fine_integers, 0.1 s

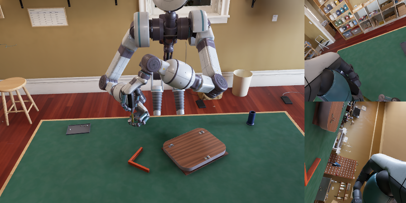R 663 -250 930, 82 -55 -18, 58 78 26, 0, tips 24 49 132, 28 64 135, 9 54 84. L 658 -247 1056, 4 1 -100, -50 86 -1, 21, tips 25 -38 153, 35 -78 154, 8 -81 155. Base. Camera 1793 -144 1795, -85 0 -53, 2 100 -3
66270,-24986,92999,7261,15958,-2386,0,2392,4887,13241,2794,6440,13461,903,5443,8352,65800,-24746,105639,-8072,29973,-47,2065,2521,-3822,15278,3451,-7787,15408,837,-8066,15475,0,0,0

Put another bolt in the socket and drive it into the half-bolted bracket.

66268,-24932,93057,7259,15956,-2390,0,2402,5065,13151,2788,6281,13370,897,5441,8411,65557,-24611,104938,-8997,29717,-21,574,2431,-6325,14378,3162,-6579,15026,827,-6575,14852,1,8,1
